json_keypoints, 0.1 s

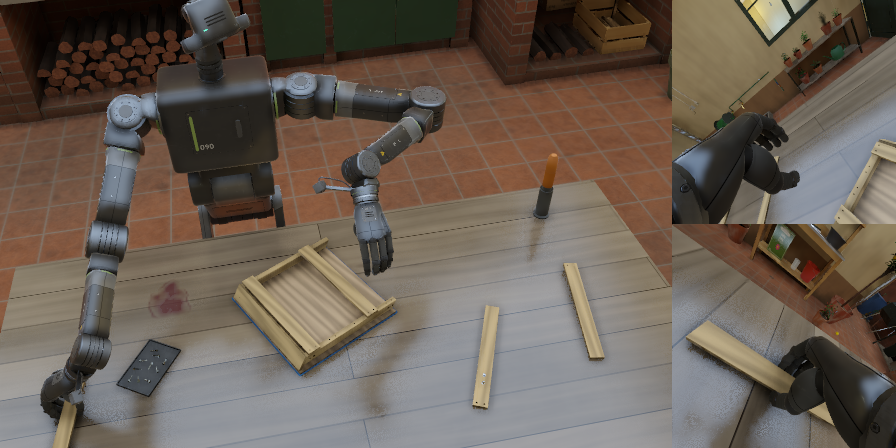R 582 -443 16, 3 -1 -100, -9 -100 1, 33, tips 15 21 125, 21 69 126, 4 70 126, -12 69 122, -27 68 110. L 490 303 273, 26 -1 -97, -97 0 -26, 48, tips 15 -16 125, 21 -78 125, 4 -78 126, -13 -79 121, -28 -81 109. Base. Camera 1558 97 1415, -73 9 -68, 17 99 -4
{"right": {"points": [577.5, -441.5, 136.1, 584.1, -416.4, 16.0, 579.3, -469.4, 16.4], "thumb": [15.2, 21.1, 125.2], "index": [20.9, 69.0, 125.9], "middle": [3.9, 69.6, 125.7], "ring": [-12.2, 68.7, 121.8], "little": [-27.4, 68.4, 109.5]}, "left": {"points": [458.7, 303.4, 388.7, 456.9, 302.9, 264.1, 522.2, 302.6, 281.4], "thumb": [14.7, -15.8, 124.8], "index": [21.1, -78.3, 125.4], "middle": [3.7, -78.5, 125.7], "ring": [-13.0, -79.1, 121.1], "little": [-27.6, -81.1, 109.2]}, "base": [0.0, 0.0, 0.000]}

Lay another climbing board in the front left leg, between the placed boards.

{"right": {"points": [577.5, -441.4, 135.7, 583.4, -424.6, 15.6, 580.0, -460.9, 15.9], "thumb": [16.2, 34.4, 121.6], "index": [20.9, 62.9, 123.9], "middle": [3.9, 66.1, 124.6], "ring": [-12.2, 67.6, 121.5], "little": [-27.4, 66.2, 109.6]}, "left": {"points": [458.8, 303.2, 388.7, 457.0, 302.8, 264.0, 522.3, 302.4, 281.4], "thumb": [14.8, -15.6, 124.8], "index": [21.1, -78.2, 126.1], "middle": [3.7, -78.5, 125.6], "ring": [-13.0, -79.2, 121.1], "little": [-27.5, -81.3, 109.1]}}
